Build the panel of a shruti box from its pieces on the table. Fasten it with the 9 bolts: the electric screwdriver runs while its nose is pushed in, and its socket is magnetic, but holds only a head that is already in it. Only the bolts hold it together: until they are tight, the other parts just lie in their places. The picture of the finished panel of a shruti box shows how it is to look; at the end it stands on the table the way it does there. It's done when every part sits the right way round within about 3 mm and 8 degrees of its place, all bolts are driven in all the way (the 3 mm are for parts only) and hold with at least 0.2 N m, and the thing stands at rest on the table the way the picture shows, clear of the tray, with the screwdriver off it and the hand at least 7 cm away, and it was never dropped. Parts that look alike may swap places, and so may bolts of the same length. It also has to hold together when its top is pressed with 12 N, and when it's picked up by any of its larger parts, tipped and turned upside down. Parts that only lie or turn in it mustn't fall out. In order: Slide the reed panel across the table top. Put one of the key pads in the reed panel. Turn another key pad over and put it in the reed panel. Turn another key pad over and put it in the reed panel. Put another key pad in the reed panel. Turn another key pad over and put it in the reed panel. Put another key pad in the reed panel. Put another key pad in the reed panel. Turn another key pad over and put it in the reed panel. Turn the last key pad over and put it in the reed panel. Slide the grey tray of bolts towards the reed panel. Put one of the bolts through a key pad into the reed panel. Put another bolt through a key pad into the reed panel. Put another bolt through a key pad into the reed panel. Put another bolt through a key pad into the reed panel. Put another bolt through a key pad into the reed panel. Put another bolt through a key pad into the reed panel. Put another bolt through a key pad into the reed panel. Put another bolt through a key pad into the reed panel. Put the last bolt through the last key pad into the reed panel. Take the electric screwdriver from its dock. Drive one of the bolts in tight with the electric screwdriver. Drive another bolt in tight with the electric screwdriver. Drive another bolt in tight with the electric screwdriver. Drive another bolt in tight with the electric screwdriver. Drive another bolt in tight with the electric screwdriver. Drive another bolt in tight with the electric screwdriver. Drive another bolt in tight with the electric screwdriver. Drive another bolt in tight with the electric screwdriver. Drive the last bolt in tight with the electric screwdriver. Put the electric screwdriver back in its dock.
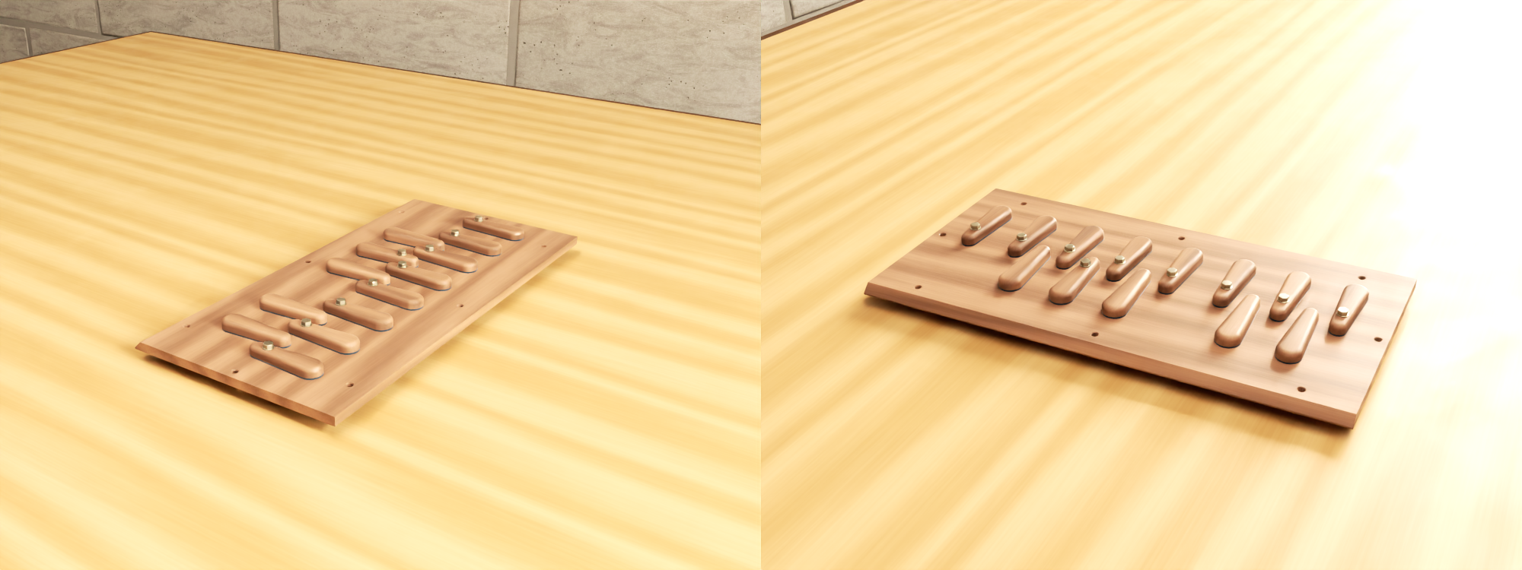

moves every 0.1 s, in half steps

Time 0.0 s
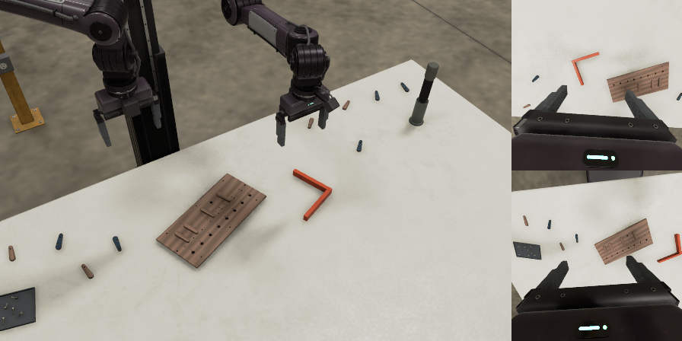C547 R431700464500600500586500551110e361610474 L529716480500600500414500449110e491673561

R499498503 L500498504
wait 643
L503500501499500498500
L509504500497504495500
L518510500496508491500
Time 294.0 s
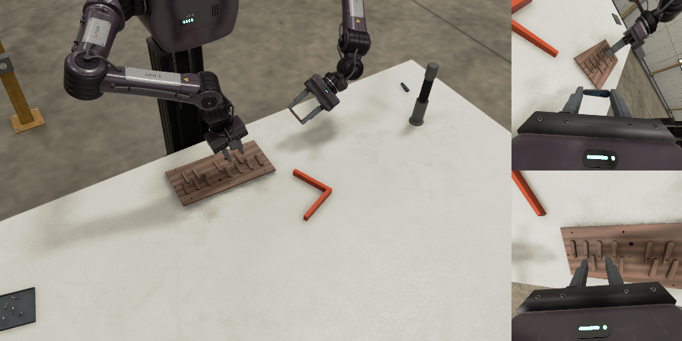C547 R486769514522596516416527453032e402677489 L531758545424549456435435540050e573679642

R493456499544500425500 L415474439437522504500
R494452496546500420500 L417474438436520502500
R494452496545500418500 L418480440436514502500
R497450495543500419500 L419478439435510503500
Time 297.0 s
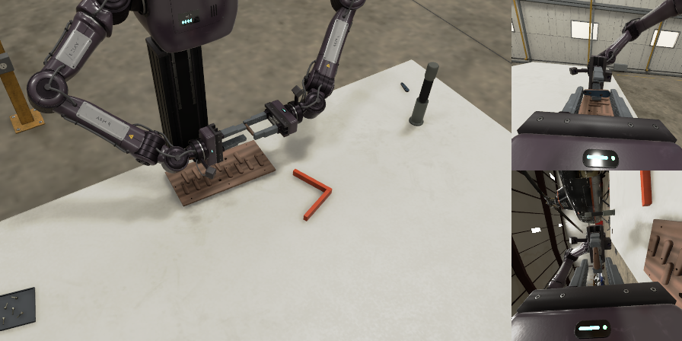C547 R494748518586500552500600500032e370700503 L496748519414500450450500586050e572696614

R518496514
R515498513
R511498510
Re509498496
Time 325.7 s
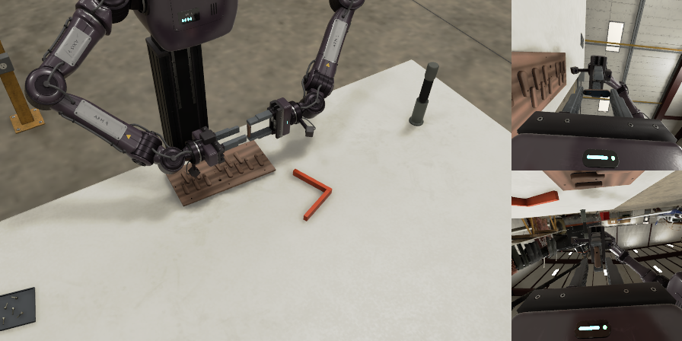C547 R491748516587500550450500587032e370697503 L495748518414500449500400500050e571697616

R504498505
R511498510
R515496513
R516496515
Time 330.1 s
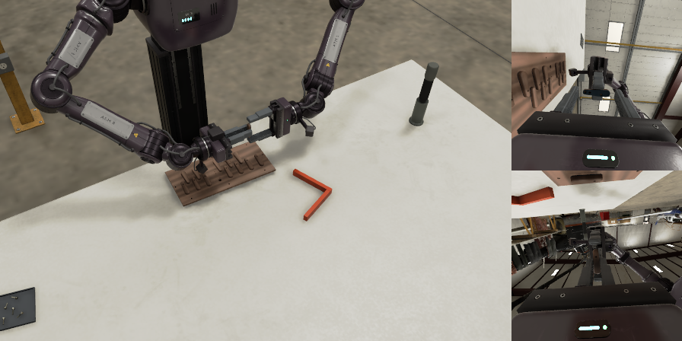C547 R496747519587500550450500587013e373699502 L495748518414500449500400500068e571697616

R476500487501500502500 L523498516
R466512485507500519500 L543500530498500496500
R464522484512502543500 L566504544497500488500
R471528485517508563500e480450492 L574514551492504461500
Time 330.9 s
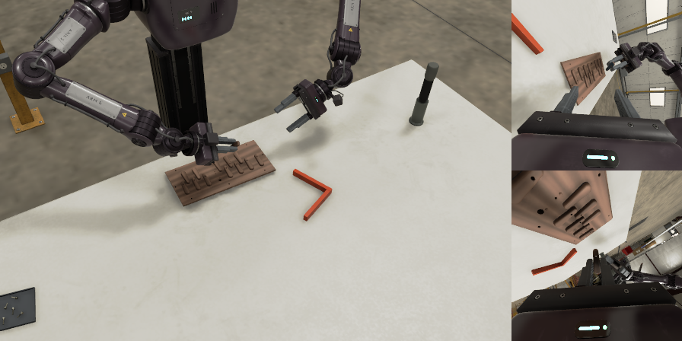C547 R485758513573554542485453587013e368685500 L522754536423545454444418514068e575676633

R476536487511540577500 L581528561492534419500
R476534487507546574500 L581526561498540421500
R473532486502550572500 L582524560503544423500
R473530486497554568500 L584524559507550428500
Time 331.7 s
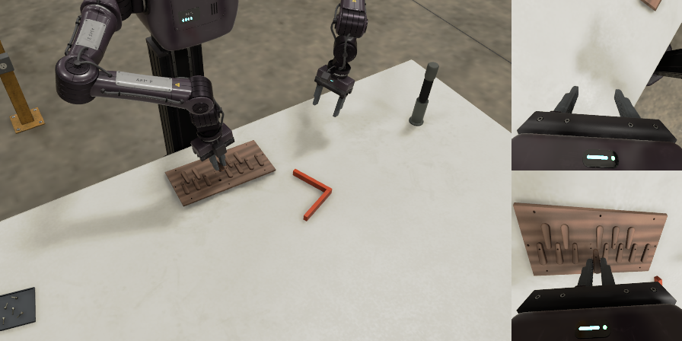C547 R474773505508600504584491554013e399680490 L558765562487599492427496568068e575666634

R488536499493518517500 L537504526514524473500
R492536502498506505500 L518500514508514485500
R495532503
R499518503500500500500 L498498501
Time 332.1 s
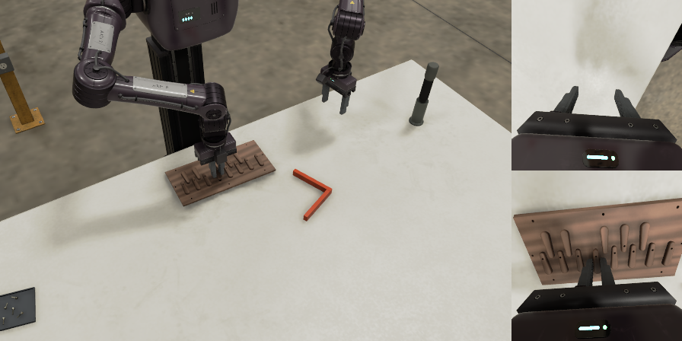C547 R472780505500600500589500547013e405684490 L563766565499600499435500576068e575667632

hold
hold
hold
hold
hold
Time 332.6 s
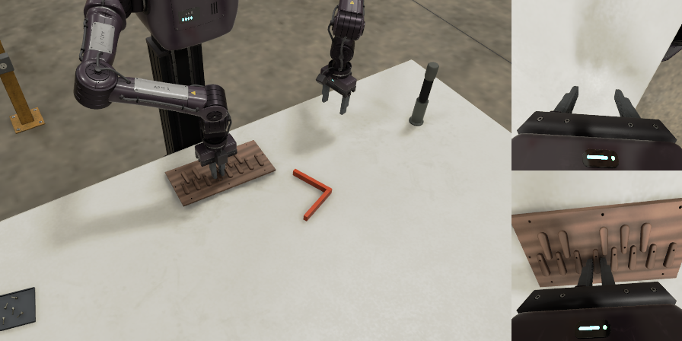C547 R473781505500600500589500546013e406684491 L563766565500600500435500576068e575667632

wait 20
R497500499
R498500496
R498502496
R497504499
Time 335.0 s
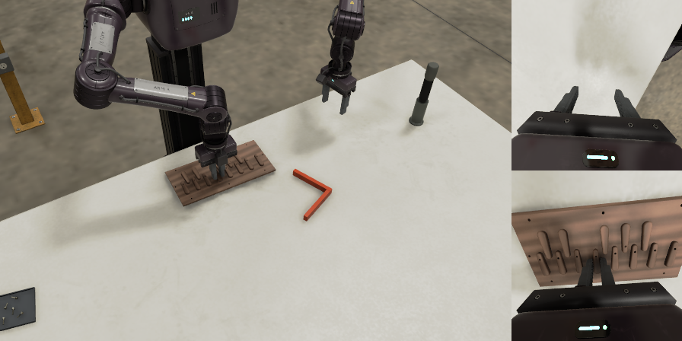C547 R473781505500600500589500546013e406684491 L563766565500600500435500576068e575667632

R498504501
R498504501
hold
R498506501
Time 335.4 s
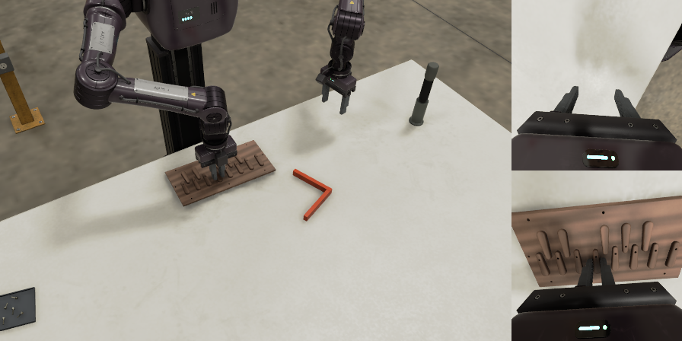C547 R473782505500600500589500546013e406684491 L563766565500600499435500576068e575667632

hold
hold
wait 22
R498500501
R498496501
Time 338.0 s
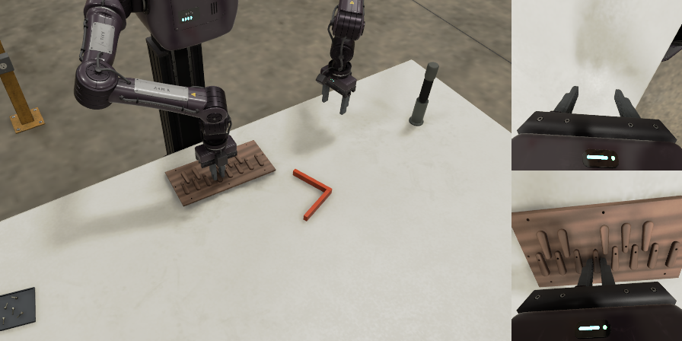C547 R473782505500600500589500546013e406684491 L563766565500600500435500576068e575667632

R498494501
R496494502
hold
hold
hold
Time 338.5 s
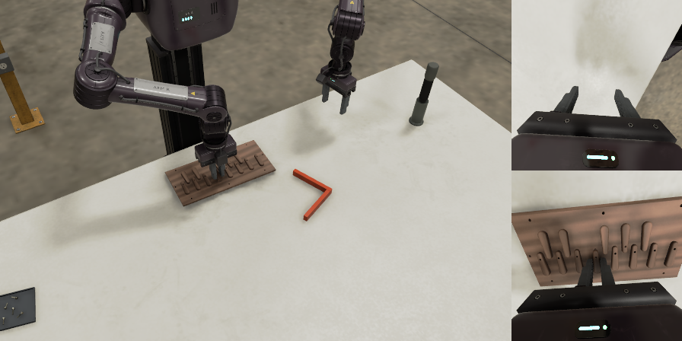C547 R473781505500600500589500546013e406684490 L564766565500600500435500576068e575667632

hold
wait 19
R498500501494500496500
R498502501483500493500
R496502502483500493500
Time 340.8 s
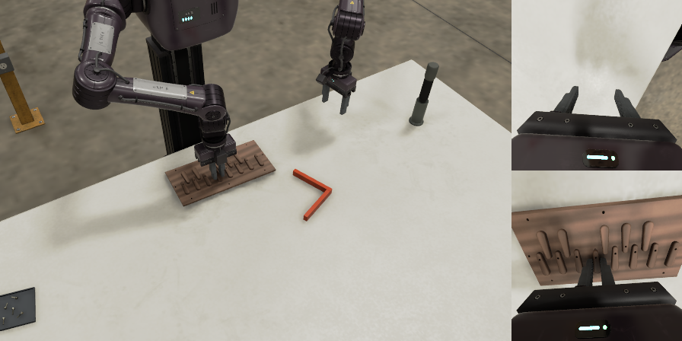C547 R473781505502600494589501546013e405684491 L564766565500600500435500576068e575667632

R498500501491500495500
R498502501
R497504499
R497504499
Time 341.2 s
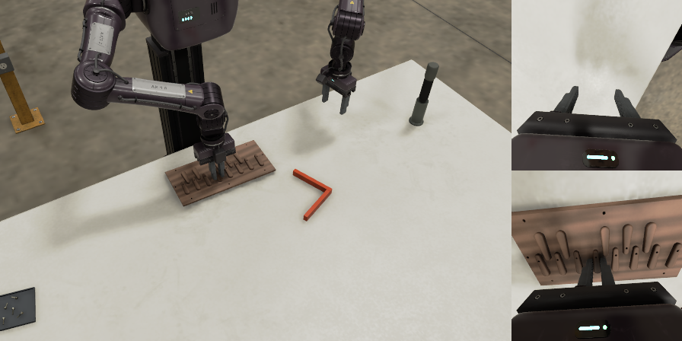C547 R473782505504599491589501546013e405685491 L563766565500600500435500576068e575667632

R497504499
hold
hold
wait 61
R497504499500500500515
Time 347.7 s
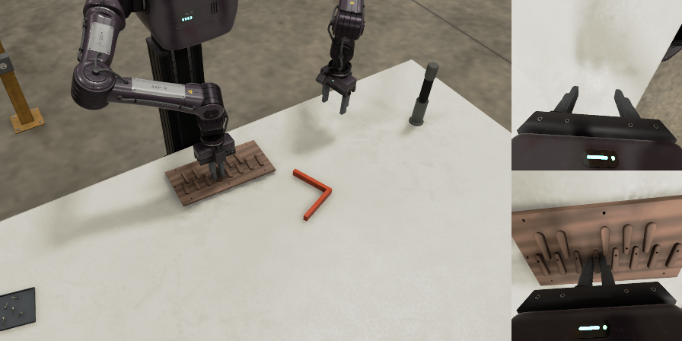C547 R473782505504599491588501547013e404685491 L563766565500600500435500576068e575667632

R497504499500500500508
hold
hold
R499502503
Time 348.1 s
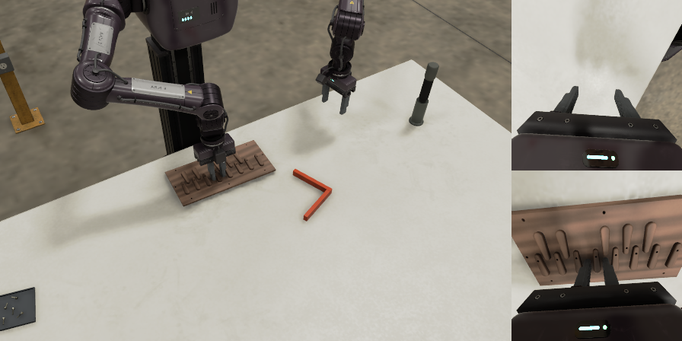C547 R473782505504600491588500547021e404685491 L563766565500600500435500576068e575667632

R496494502
R496482502
R497462499
R498452501
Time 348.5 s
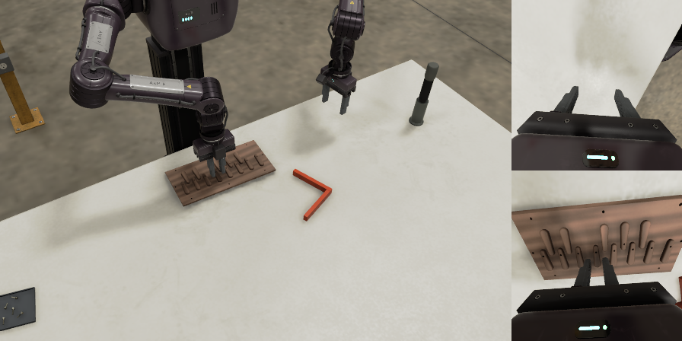C547 R473776504504599491588501547021e404683490 L563766565500600500435500576068e575667632

R496460502e500476496
R498474501
R498488501
hold
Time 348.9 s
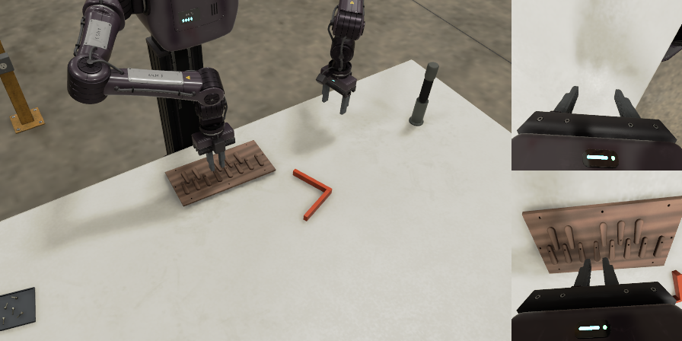C547 R473772505504599491589501547021e403680490 L564766565500600500435500576068e575667632

hold
R498500501
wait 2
B500499500
B500493500
B500481500
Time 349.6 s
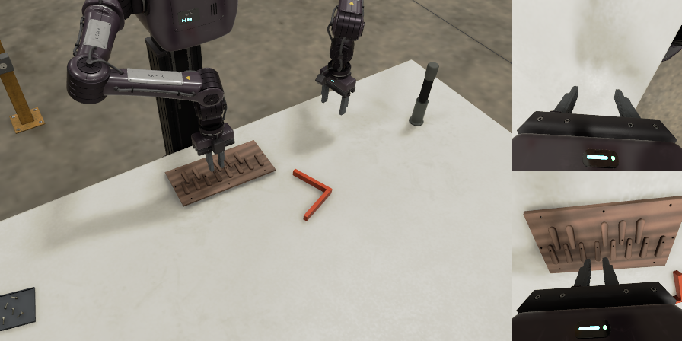C547 R471772504504599491588501547021e402680489 L562766565499600499435500576068e574667632

B500469500
B500458500
B500449499
B500442499
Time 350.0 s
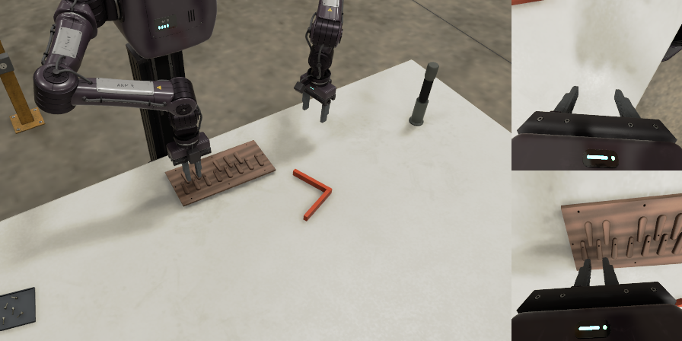C547 R453772493504599491589501546021e386680480 L544765554500600500435500576068e559667622

B500439500
B500438500
B500439500
B500443500
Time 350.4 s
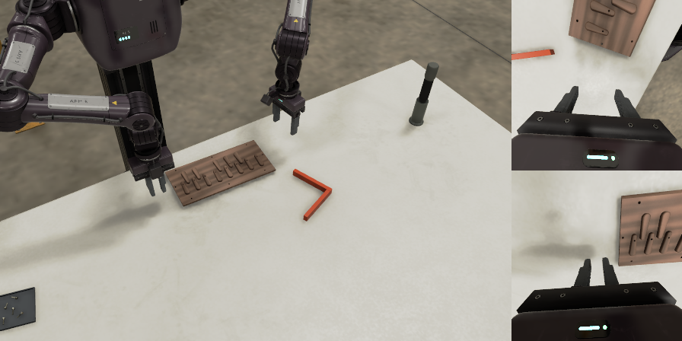C547 R430772480504599491589501546021e363680466 L520766540500600500435500576068e535667609

B500449499
B500457499
B500467500
B500479500
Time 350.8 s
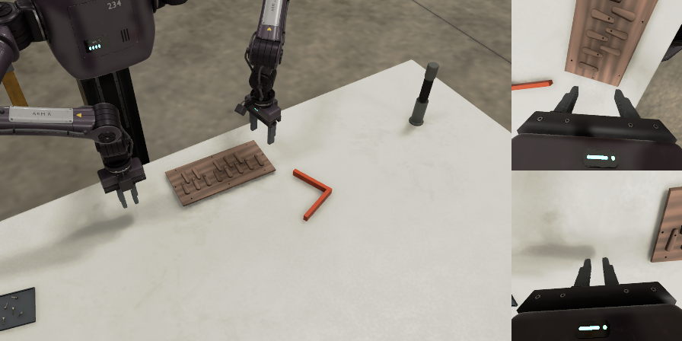C547 R415772471504599491589500546021e346680457 L506765531500600500435500576068e518667599

hold
hold
hold
hold
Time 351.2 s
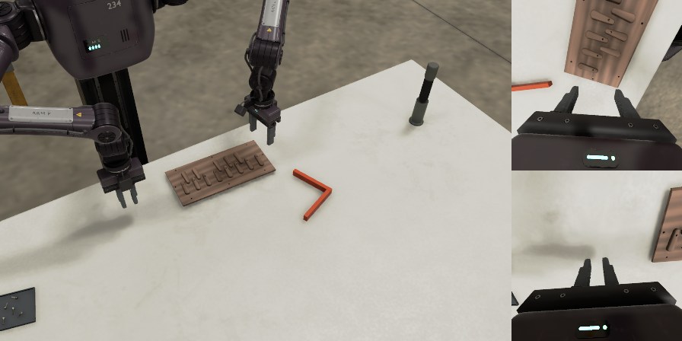C547 R414772471504599491589501546021e345680456 L505766531499600499435500576068e517667598

hold
hold
hold
hold
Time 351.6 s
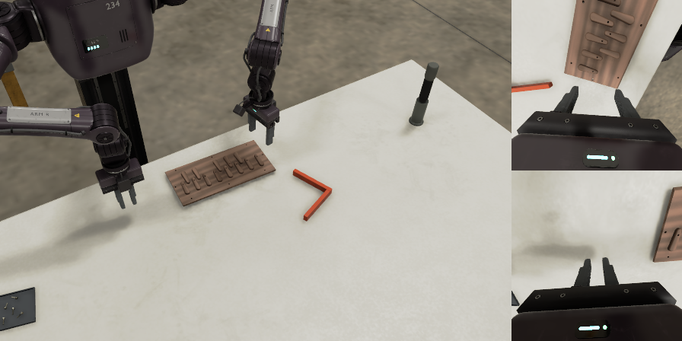C547 R413772470504599491589501546021e344680456 L505766531500600500435500576068e517667598

hold
hold
hold
hold
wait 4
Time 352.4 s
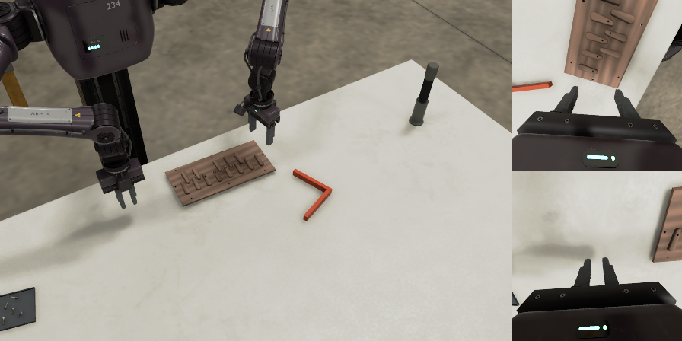C547 R414772470504599491589501546021e345680456 L505766531500600500435500576068e517667598

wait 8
R496498500500500500540
R489498490500494500540
R478498477500486500540
R459498457501476502540
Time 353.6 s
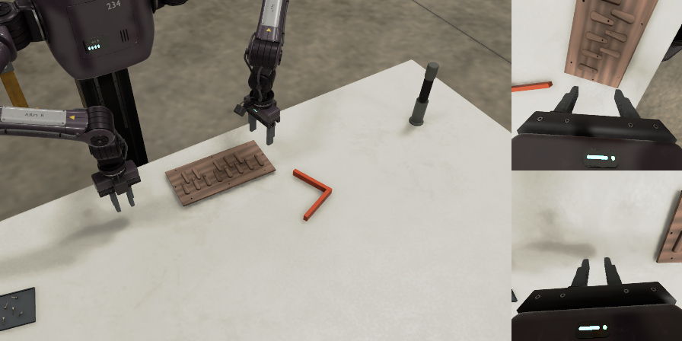C547 R411772467504600491585501553035e341679456 L505766531499600500435500576068e517667598

R443498441502468504540
R433498430500462504540
R431498427500460504540e441480511
R430498425502460504539
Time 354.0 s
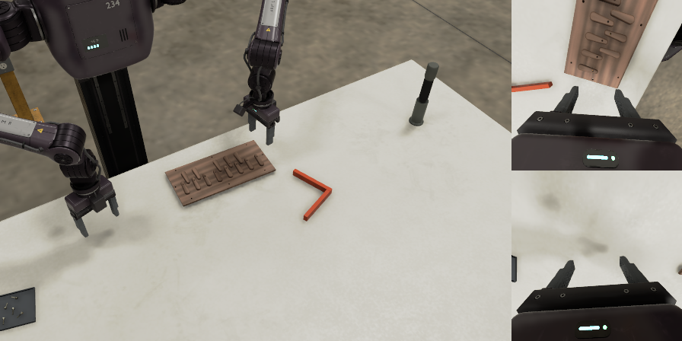C547 R396771451503600493566503575093e327675457 L505765531500600500435500576068e517667598

R431498427502458504500
R429498427500458504500
R432496424500458504500
R432498424502458504500
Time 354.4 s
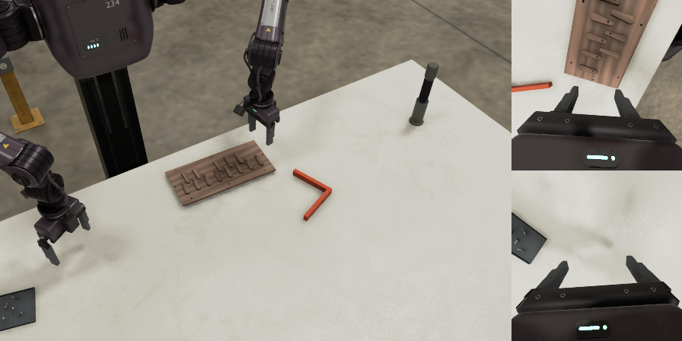C547 R383771436502600495542503591110e317673461 L505766531500600500435500576068e517666597

R433498426502460504500e487486504
R431498427502460504500
R431496427501458502500
R431496427501458502500
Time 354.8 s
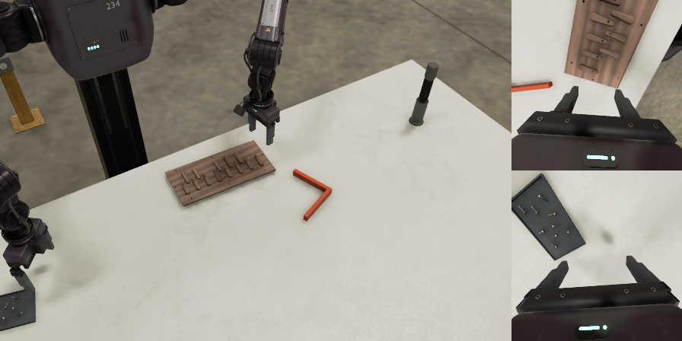C547 R366771417502600498508502600110e313671462 L505766531500600500435500576068e517667598

R430494425501458502500
R430494425502458504500
R435500429502462504500e537496484
R451512444501468502500 Le502500495
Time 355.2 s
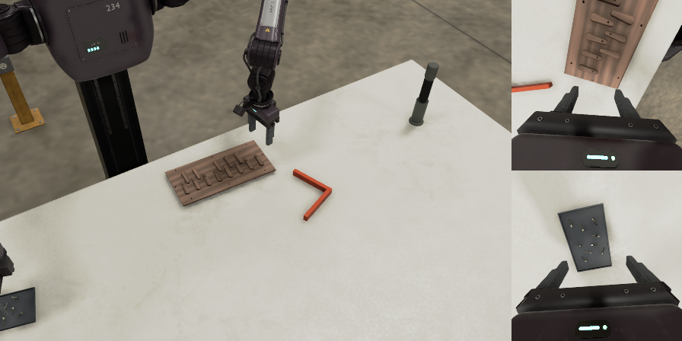C547 R351772401500600501478499598110e318670460 L504766531500600500435500576068e517668598

R466522461498478501500e536514487
R481530483498488501500
R490536498
R499518503
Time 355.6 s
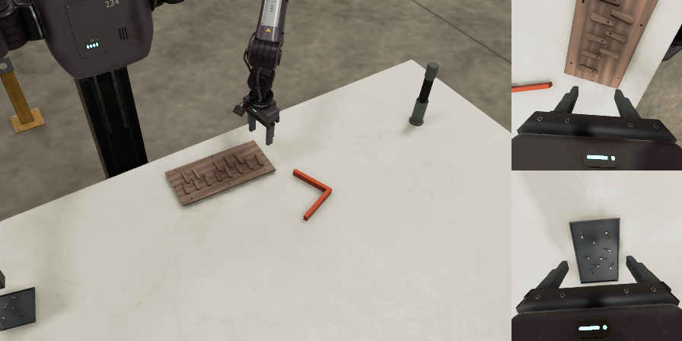C547 R348778396500600501470499595110e323673458 L504766531500600500435500576068e517666597

hold
hold
hold
hold
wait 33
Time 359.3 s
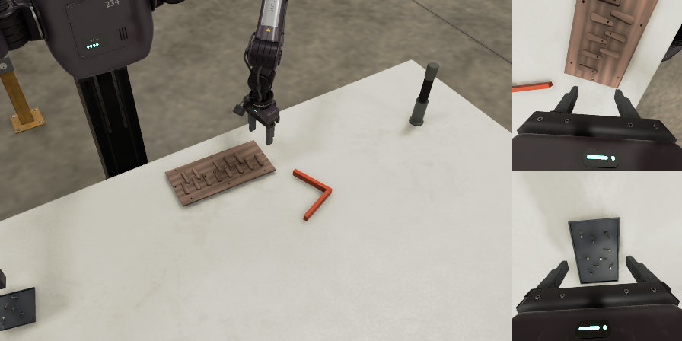C547 R348778397500600500470500595110e323673458 L505766531500600500435500576068e517666597

R499504503
R498514501
R496520502
R497524504500502500500
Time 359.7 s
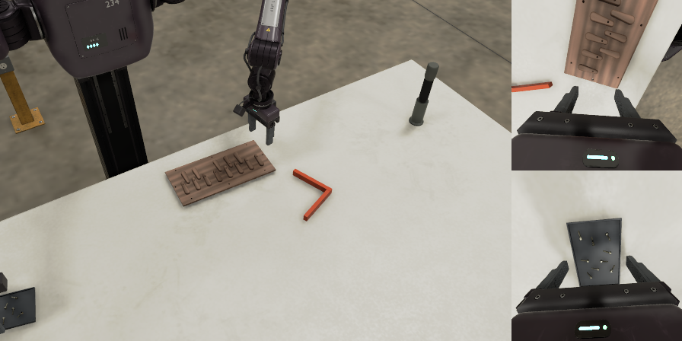C547 R348781397500600500470500595110e324675458 L505766531500600500435500576068e517666597

R497524504
R498518501
R499512503
hold
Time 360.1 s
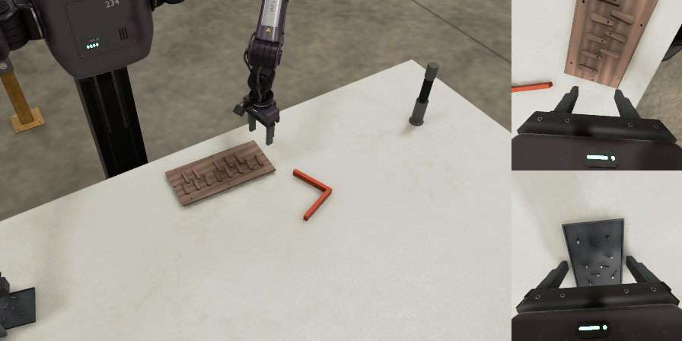C547 R347785397500600501471499596110e326678458 L505766531500600500435500576068e517666597

hold
R499496503500500500460
R499498503500500500460
R499498503500500500460
R499498503500500500460
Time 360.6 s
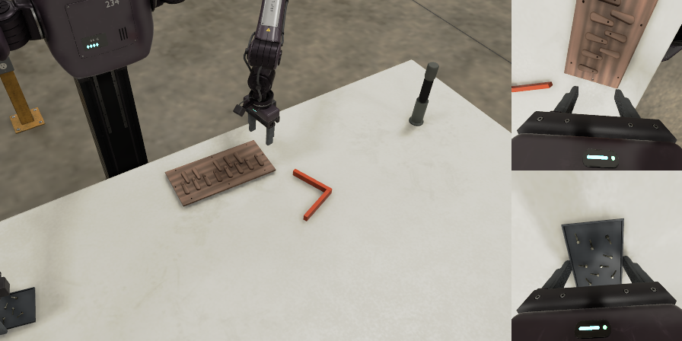C547 R347786397500600501471499596096e326678458 L505766531500600500435500576068e517666597

R499498503498500501490
R499498503498500501490
R499498503499500498490
hold
hold
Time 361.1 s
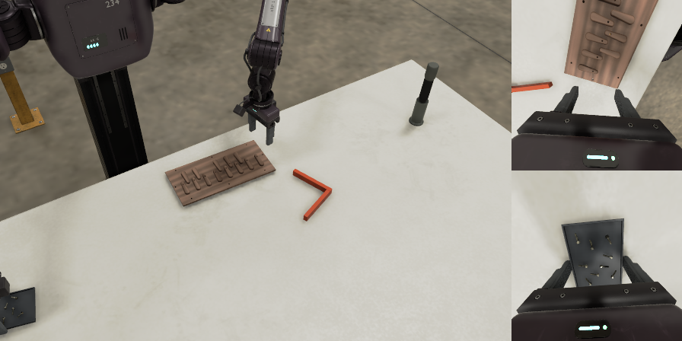C547 R347786397500600501471500596096e326678458 L505766531500600500435500576068e517666597

hold
hold
hold
hold
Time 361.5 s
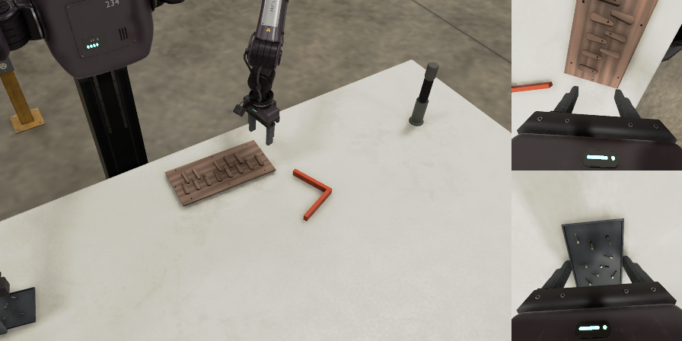C547 R347786397500600501471500596096e326678458 L505766531500600500435500576068e517666597

hold
hold
hold
hold
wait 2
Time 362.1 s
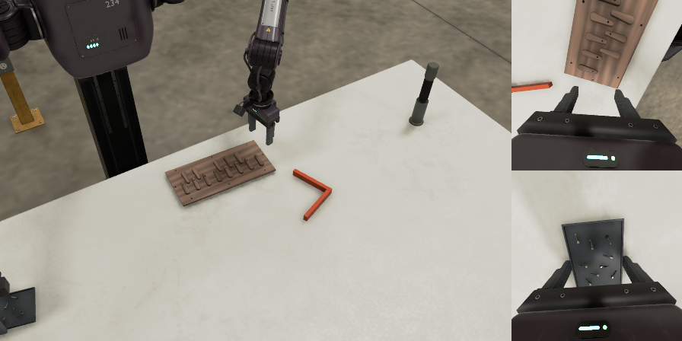C547 R347786397500600500471500596096e325678458 L505766531500600500435500576068e517666597

R501494502
R501488502
R505486511
R512484521
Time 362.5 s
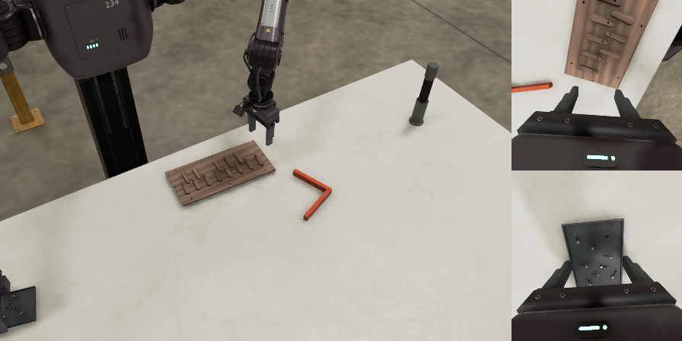C547 R348785398500600500471500596096e324677458 L504766530500600500435500576068e517666597

R522486536500502500500
R530482548
R535486559500502500500
R539490568500504500500
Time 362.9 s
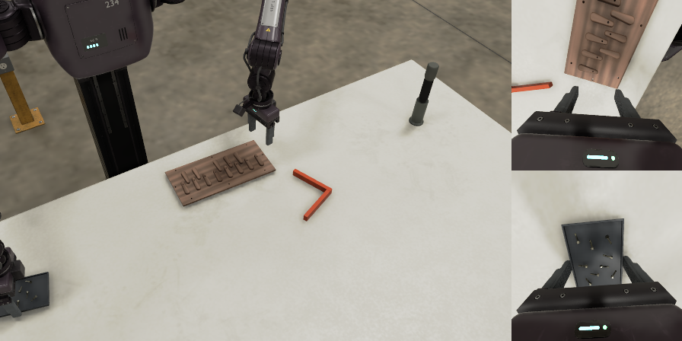C547 R355784409500600500473500596096e318675460 L504765531500600500435500576068e517666598

R542494573500504500500
R543492575500504500500e491496504
R545492574502504499500 Le501500493
R545496574502504499500e500500500
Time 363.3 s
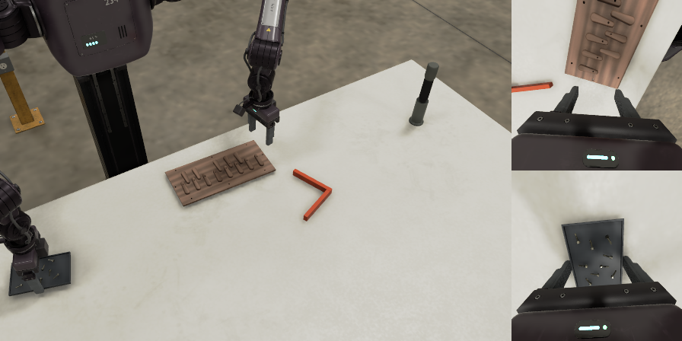C547 R364784425500600501476499597096e314675462 L504766531500600500435500576068e517665597

R542496578500504500500
R545488574499504498500
R541494576502504499500
R545494574500504500500e520504490
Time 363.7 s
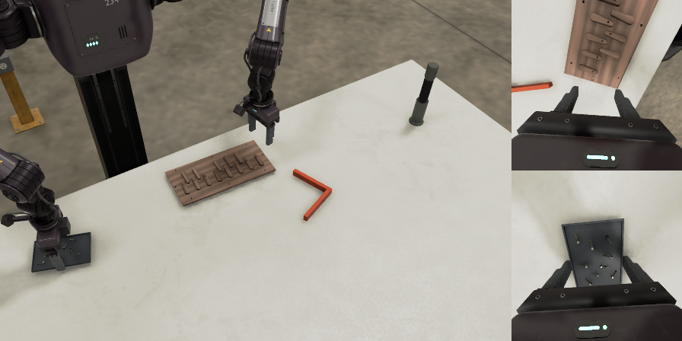C547 R374784441500600500480500598096e314676462 L505766531500600500435500576068e517666597

R543494575500504500500
R543492575
R541492576502502499500
R541494576500504500500e538508486
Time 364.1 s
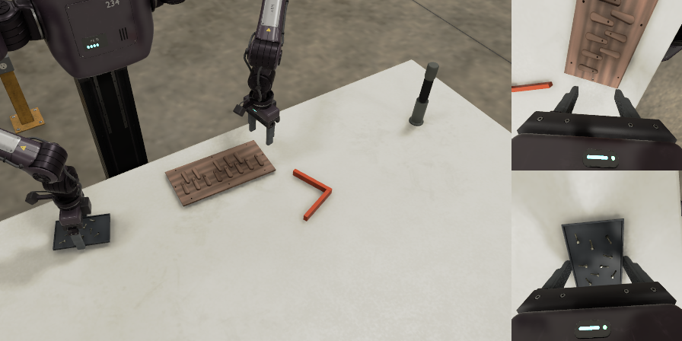C547 R383784458500600500483500599096e318677460 L505766531500600500435500576068e517667598

R540494574500504500500 Le500494491
R542492573500504500500
R540492569
R535496563502502499500
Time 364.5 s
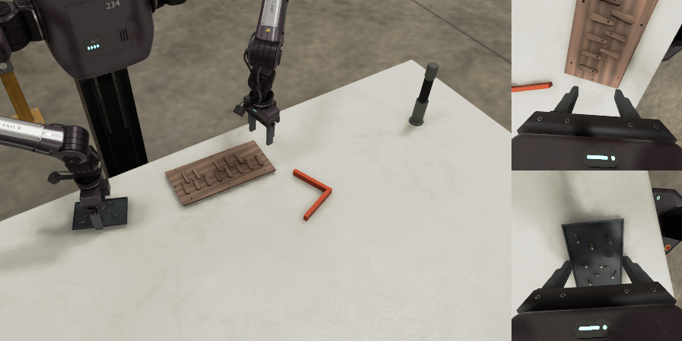C547 R392784473499600500485500599096e328680458 L505766531500600500435500576068e517666597

R530494552502502499500
R522494541500502500500
R514496529
R508500516
